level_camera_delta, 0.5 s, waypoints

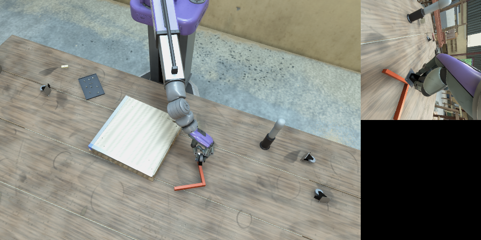R 139 992 455, -5 85 -53, 99 -1 -12, 11, tips 16 34 122, 24 59 122, 6 60 123, -8 28 64, -17 31 56. Base. Camera 1107, 5 85 53, 100 -5 0

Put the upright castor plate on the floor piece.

R325509488502532500489t502517494i499493498m500491496r500500499l500500501
